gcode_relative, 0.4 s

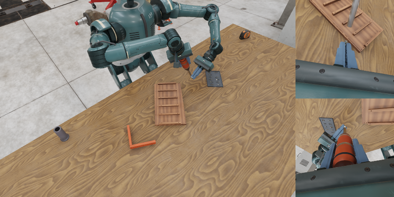R 439 22 253, 0 47 -88, -57 -72 -38, 36. L 436 121 92, 0 -82 -58, -100 0 0, 2. Base. Camera 920 -545 851, -54 36 -76, 62 78 -7

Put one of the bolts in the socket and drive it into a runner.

T1 G91 G1 X0.0 Y0.0 Z0.0 A0.0 B0.0 C0.0 S0.0
T2 G91 G1 X0.4 Y-3.9 Z5.1 A0.0 B0.0 C0.0 S0.0
